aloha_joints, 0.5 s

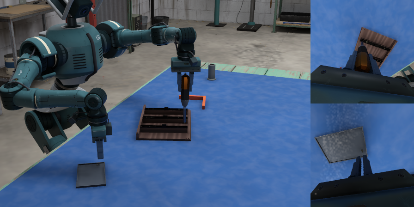R joints 76 54 -76 85 -99 92 162, 515 -335 48, 0 1 -100, -74 67 0, 8. L joints 101 3 -87 40 -86 101 -12, 598 60 197, -1 0 -100, -76 -65 1, 32. Torso joints 275. Base. Camera 1478 -1224 747, -58 73 -37, 78 62 -1
[1.756, 0.046, -1.513, 0.691, -1.500, 1.768, -0.204, 0.29, 1.326, 0.940, -1.319, 1.484, -1.719, 1.604, 2.829, 0.07, 0.275, 0.000, 0.000, 0.000]

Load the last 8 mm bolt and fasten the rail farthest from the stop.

[1.758, 0.046, -1.512, 0.691, -1.499, 1.770, -0.204, 0.00, 1.319, 0.940, -1.322, 1.484, -1.725, 1.595, 2.832, 0.08, 0.276, 0.000, 0.000, 0.000]
